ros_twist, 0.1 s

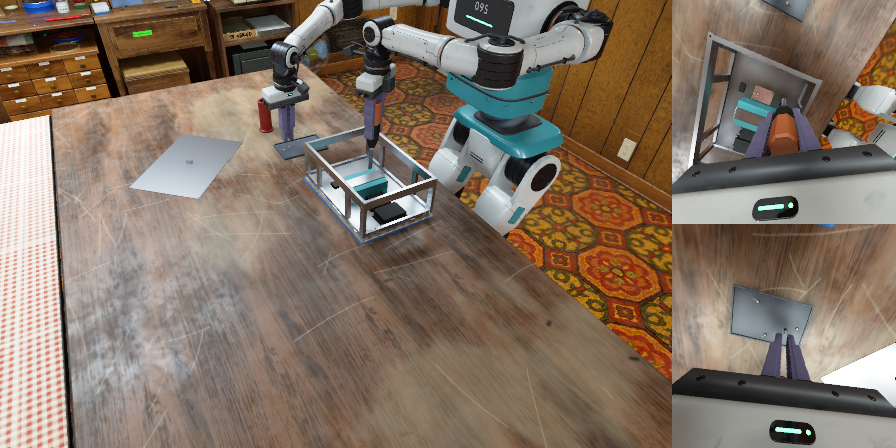R 595 -261 801, 0 -8 -100, 99 10 0, 9. L 450 1 911, 0 -1 -100, -85 -53 0, 34. Base. Camera 1041 937 1522, -35 -68 -65, -89 46 0

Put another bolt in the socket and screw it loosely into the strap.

right_twist: {linear: {x: 0.000, y: 0.000, z: 0.000}, angular: {x: 0.00, y: 0.00, z: 0.00}}
right_gripper: {position: 0.009}
left_twist: {linear: {x: 0.000, y: 0.000, z: 0.000}, angular: {x: 0.00, y: 0.00, z: 0.00}}
left_gripper: {position: 0.024}
cmd_vel: {linear: {x: 0.000, y: 0.000}, angular: {z: 0.00}}
